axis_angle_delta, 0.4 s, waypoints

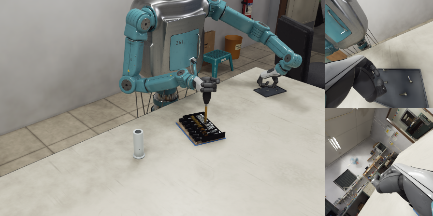R 537 -173 210, 86 50 9, 49 -87 4, 0, tips 36 63 103, 20 34 72, 5 34 71. L 462 303 21, -6 16 -99, 89 46 2, 3, tips 18 -34 106, 18 -60 108, 6 -44 74. Base. Camera 1350 -1232 823, -65 58 -48, 67 75 0

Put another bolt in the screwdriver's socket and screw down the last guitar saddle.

right position: 0.0 0.0 0.0; rotation: -0.45 0.89 -0.08 0.2; thumb: -0.2 0.3 -0.1; index: 0.3 1.0 -1.6; middle: 0.0 1.0 -1.5
left position: -0.1 -0.1 -0.1; rotation: 0.00 0.00 -1.00 6.5; gripper: 0.4; thumb: 0.0 -0.1 0.0; index: 0.0 -0.1 0.0; middle: 0.0 0.0 0.1
base: 0.0 0.0 0.0
